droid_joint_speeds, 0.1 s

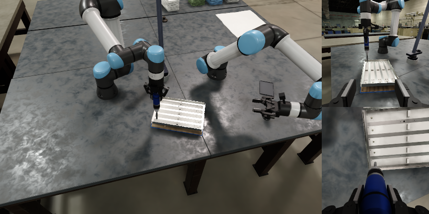R joints 20 -6 112 106 90 -129, 422 -143 244, 0 0 -100, 50 86 0, 38. L joints -22 42 63 23 53 5, 618 344 252, -49 -86 -11, -87 50 0, 62. Camera 1227 -321 1076, -65 16 -74, 24 97 0

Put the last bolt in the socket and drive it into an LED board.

[-0.01, 0.01, 0.03, 0.04, 0.00, -0.01, 1.00, 0.00, 0.00, 0.00, 0.00, 0.00, 0.00, 0.27]
